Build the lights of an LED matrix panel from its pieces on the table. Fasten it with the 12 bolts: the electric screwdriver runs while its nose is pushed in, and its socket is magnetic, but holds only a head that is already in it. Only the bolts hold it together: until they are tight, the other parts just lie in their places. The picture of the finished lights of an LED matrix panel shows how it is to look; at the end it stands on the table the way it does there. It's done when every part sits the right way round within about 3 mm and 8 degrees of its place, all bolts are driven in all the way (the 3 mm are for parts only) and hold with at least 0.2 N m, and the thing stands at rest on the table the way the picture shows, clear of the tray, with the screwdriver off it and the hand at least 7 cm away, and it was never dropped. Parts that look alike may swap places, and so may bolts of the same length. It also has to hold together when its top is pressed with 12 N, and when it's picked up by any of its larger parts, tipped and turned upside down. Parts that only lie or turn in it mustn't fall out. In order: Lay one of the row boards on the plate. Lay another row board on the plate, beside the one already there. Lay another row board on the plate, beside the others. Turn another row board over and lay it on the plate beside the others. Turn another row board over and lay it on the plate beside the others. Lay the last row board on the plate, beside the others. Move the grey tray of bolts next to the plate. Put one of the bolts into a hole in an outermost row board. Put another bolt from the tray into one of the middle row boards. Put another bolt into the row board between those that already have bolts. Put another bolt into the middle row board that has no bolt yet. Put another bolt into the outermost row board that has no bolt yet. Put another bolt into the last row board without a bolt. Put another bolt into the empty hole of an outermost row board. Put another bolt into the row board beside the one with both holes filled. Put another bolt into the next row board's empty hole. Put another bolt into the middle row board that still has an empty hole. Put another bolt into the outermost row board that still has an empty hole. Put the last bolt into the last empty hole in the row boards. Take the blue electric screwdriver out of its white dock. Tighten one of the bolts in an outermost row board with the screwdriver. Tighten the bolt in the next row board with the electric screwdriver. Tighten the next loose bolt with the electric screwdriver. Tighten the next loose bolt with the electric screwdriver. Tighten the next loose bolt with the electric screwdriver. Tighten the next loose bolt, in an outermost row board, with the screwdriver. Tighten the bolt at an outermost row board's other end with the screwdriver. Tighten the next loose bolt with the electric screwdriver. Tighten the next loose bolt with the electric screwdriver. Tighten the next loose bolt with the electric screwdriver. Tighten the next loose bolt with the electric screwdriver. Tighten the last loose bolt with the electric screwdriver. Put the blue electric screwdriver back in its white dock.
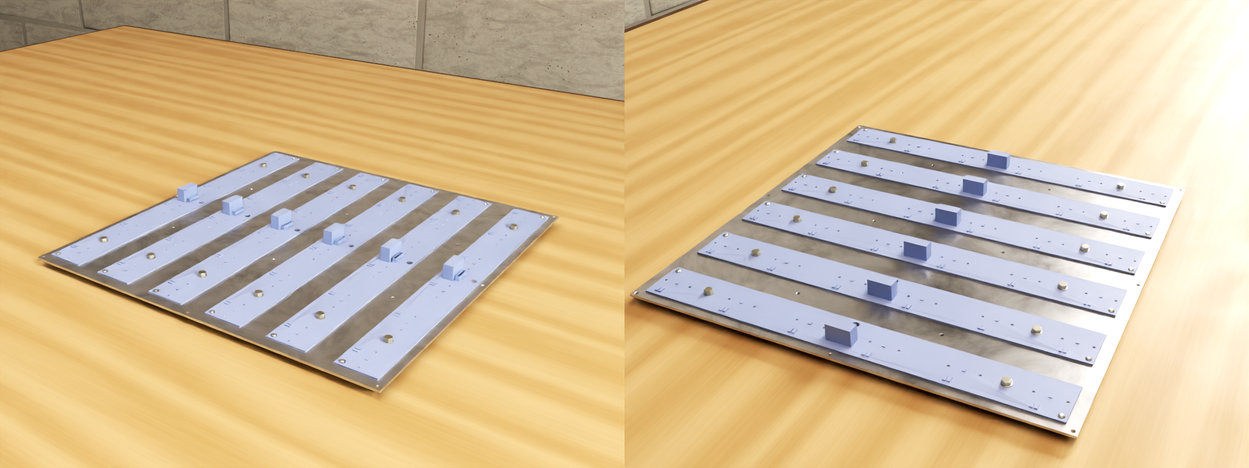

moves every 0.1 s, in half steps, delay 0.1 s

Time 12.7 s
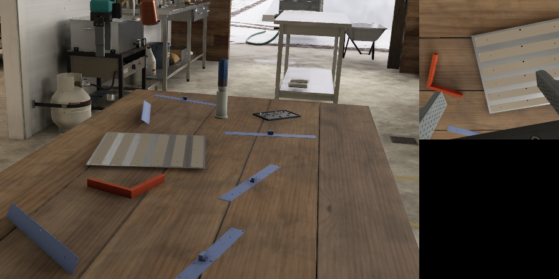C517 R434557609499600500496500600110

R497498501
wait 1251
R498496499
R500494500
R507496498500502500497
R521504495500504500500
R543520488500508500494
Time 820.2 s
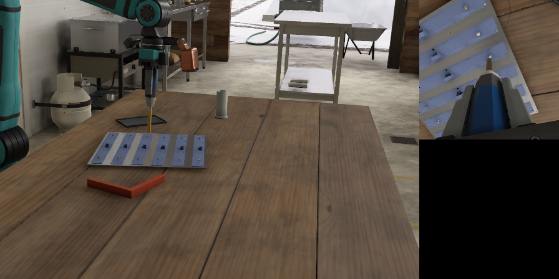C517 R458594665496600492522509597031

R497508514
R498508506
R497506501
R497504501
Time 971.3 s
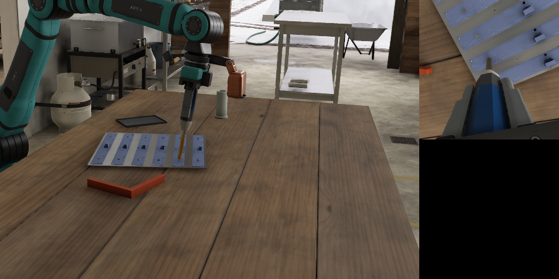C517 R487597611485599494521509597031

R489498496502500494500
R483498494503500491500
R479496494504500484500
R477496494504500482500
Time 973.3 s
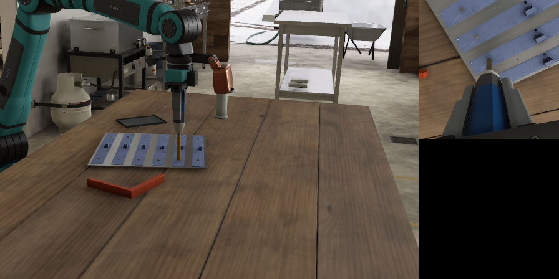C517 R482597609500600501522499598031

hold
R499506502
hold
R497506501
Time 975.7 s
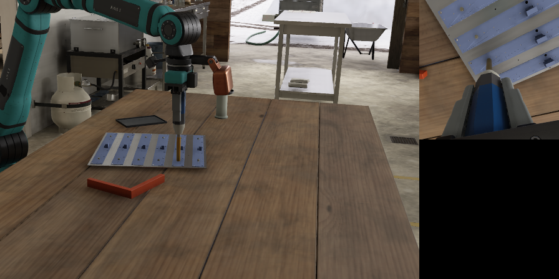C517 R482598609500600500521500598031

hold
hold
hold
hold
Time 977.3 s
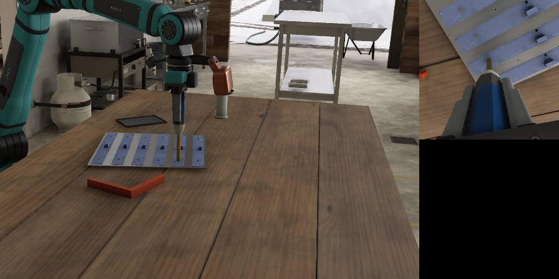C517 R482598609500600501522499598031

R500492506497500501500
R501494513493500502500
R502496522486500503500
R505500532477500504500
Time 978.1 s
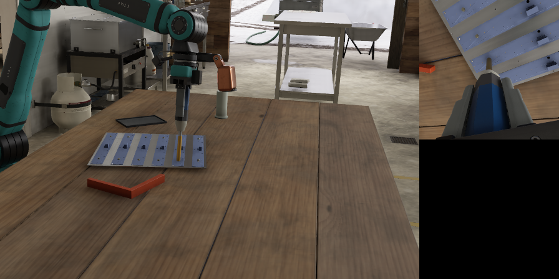C517 R484598614495598482522519596031

R505506538474500505500
R503504531479500505500
R504498525486500503500
R501490515
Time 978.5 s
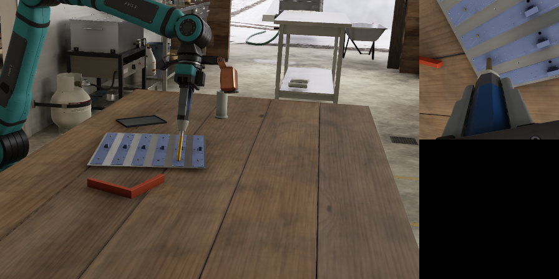C517 R485599620492592462520539590031

R500484506
R500476500501500498500
R504472495505500498500
R511470487512500496500
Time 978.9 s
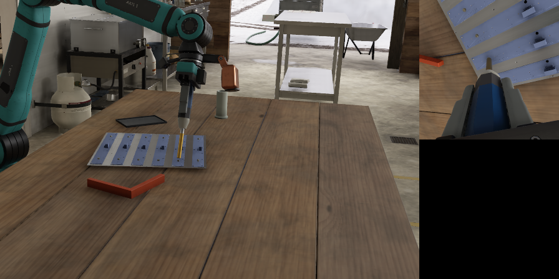C517 R485598621491592462520539590031

R522472476521500495500
R529476468530500494500
R535480462535500492500
R537482458538500491500
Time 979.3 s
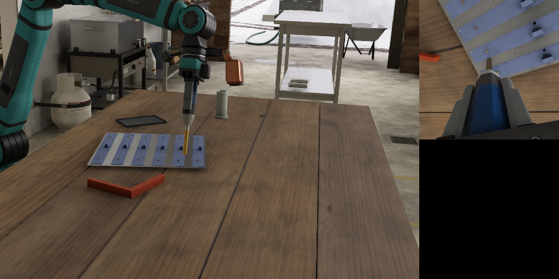C517 R489594617493596473521527594031

R537486458538500491500
R534490459533500491500
R530494466528500493500
R521494478521500495500
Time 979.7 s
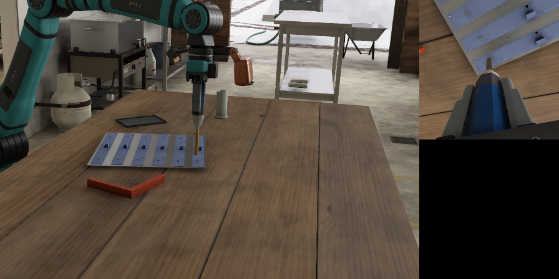C517 R495593611498600493522507597031

R511494487
hold
hold
hold
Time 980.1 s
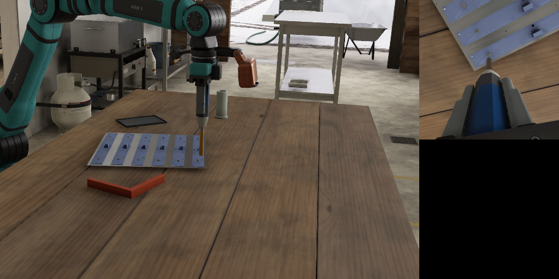C517 R498593608500600501522500598031

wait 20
R497498503
R492502504
R487506506
R486506508
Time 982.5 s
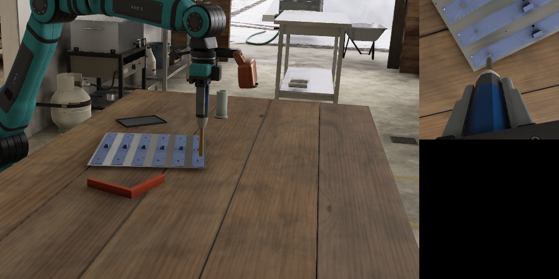C517 R497593608500600501522499598031

R488506508
R493506506
R497504503
R497504501
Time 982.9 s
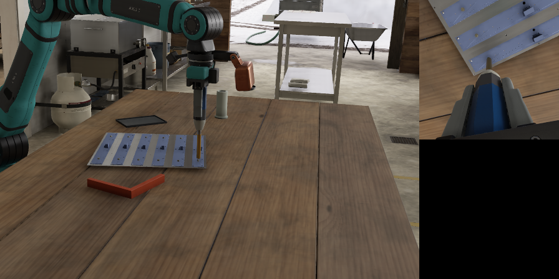C517 R496595609500600501522499598031

R497502501
R497500501
R497500501
R497502501
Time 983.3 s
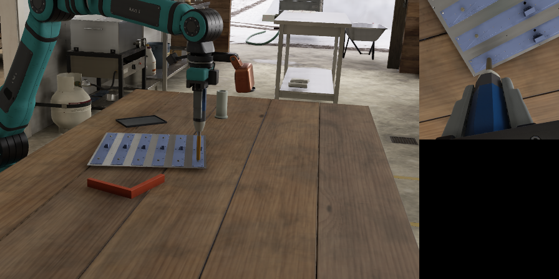C517 R496596609500600501522499598031

R497504501
R497506501
R497506501
R497506503
hold
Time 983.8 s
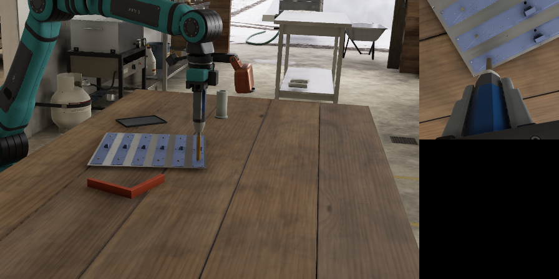C517 R496597609500600501522499598031

hold
R499502504
R501502503
R501504503
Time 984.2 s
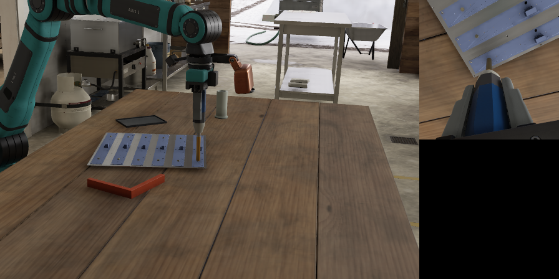C517 R495597609500600500522500598031

R499506502
hold
hold
hold
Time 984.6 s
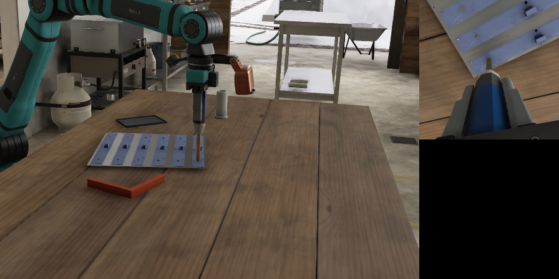C517 R496597609500600500522500598031

R499506502
hold
R499506502
R499506502
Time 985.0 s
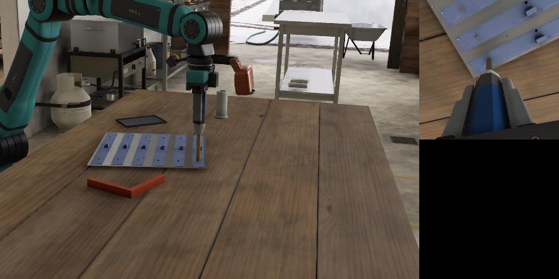C517 R496598609500600500522500598031

hold
R499508502
R497508503
hold
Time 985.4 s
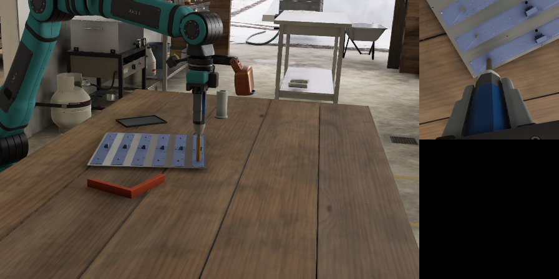C517 R496598609500600500522500598031

R497508501
R499508502
hold
R499508502
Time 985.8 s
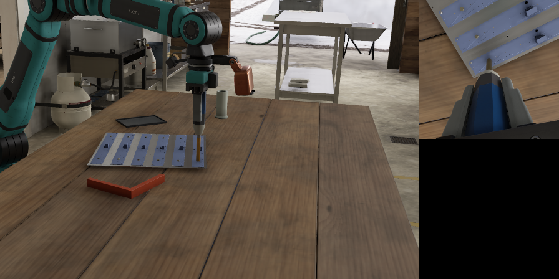C517 R495598609500600500522500598031

hold
hold
hold
hold
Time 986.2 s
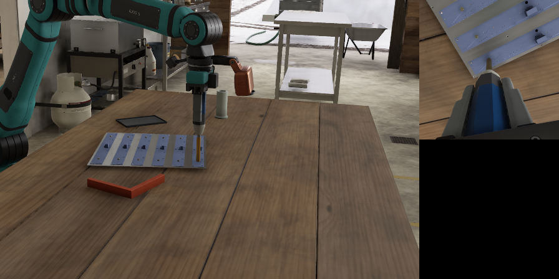C517 R496598609500600500522500598031

hold
hold
hold
hold
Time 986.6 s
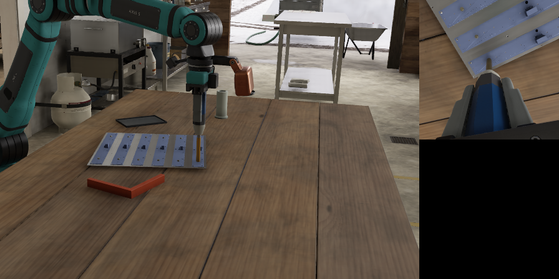C517 R496598609500600500522500598031

hold
R497506503
hold
hold
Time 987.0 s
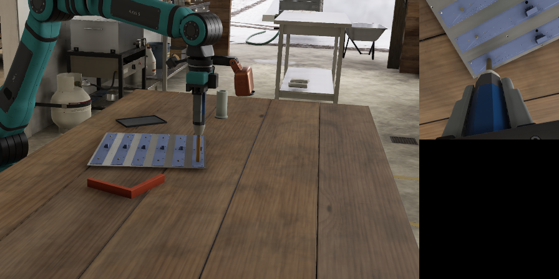C517 R496598609500600500522500598031

hold
hold
R499506502502500501500
hold
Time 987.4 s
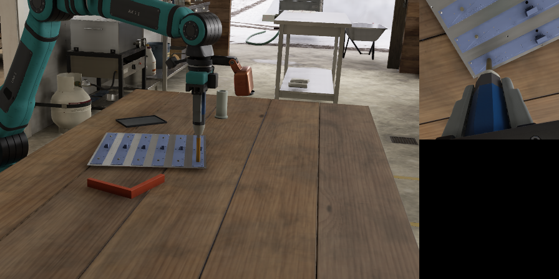C517 R495598609500600500522500598031

hold
hold
hold
hold
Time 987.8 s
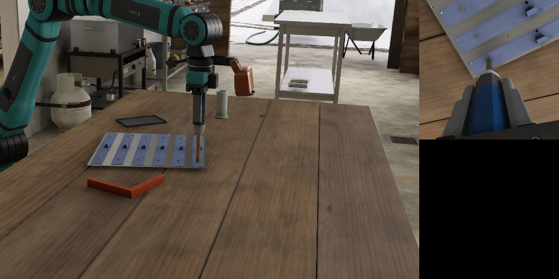C517 R496598609500600500522500598031

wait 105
R499504502
R499500502
R499496502
R499492504
R498492510496500500500
R499494519489500500500
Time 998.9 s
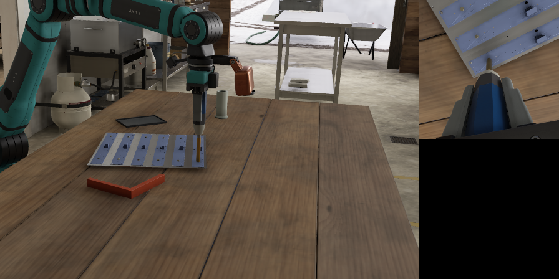C517 R496598609500600501522500598031

R501498530482500504500
R505500538474500505500
R507504543472500507500
R509506546469500508500
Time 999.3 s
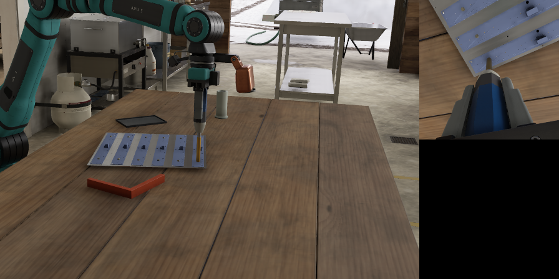C517 R496598612498599489521511597031

R507508543472500507500
R506508541472500507500
R504506536476500506500
R501502530482500504500
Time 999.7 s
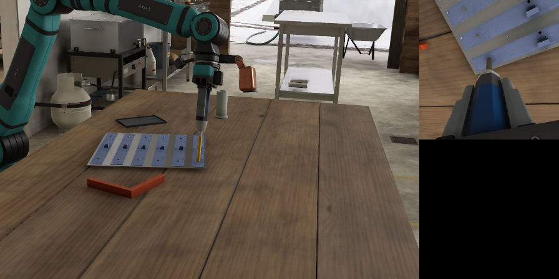C517 R497599618493595469520532593031

R499496519
R498488510
R498480499502500501500
R497472497504500500500
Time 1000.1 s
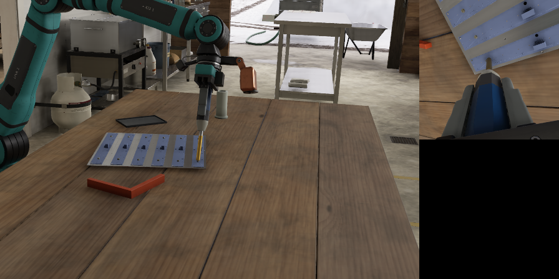C517 R498599622492592462520539590031

R496448488514500497500
R496420482524500494500
R496392488533500493500
R497378507538500491500
